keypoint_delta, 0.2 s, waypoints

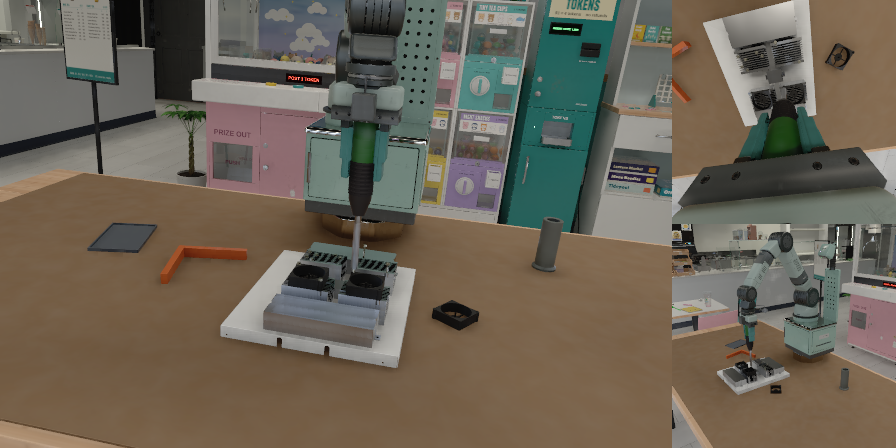R 52 187 784, 0 100 0, 98 0 -21, 37. Camera 428, 2 33 94, 100 -7 0

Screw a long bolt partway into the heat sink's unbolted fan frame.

R500501500536500492464500508
